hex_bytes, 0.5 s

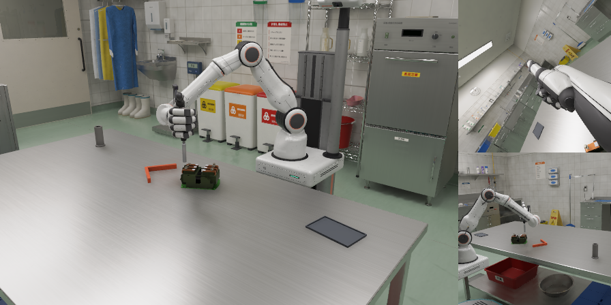R -85 315 1319, 88 -9 -46, -47 -7 -88, 0, tips 94 135 113, 32 66 101, 7 66 99, -17 62 94, -41 64 92. Base. Camera 598, 0 33 95, 100 1 0

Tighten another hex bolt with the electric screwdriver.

7A09C98205137E27D4FF7800800800800800800800800800800800800800800800800800800
